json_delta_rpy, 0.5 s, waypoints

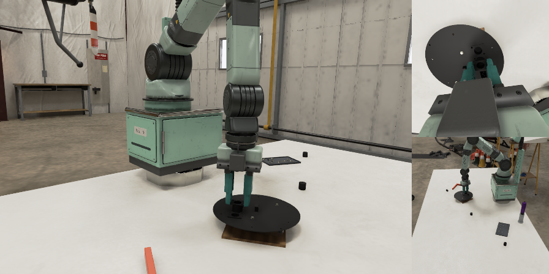R 372 -91 826, -1 -1 -100, -83 -56 1, 30. Camera 806 -572 1091, -74 65 -19, 66 75 2

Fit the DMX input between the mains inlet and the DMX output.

{"arm": {"position": {"x": 0.5, "y": 0.5, "z": -4.3}, "rotation": {"roll": 0.4, "pitch": -0.4, "yaw": 0.3}, "grip": 0.00}}
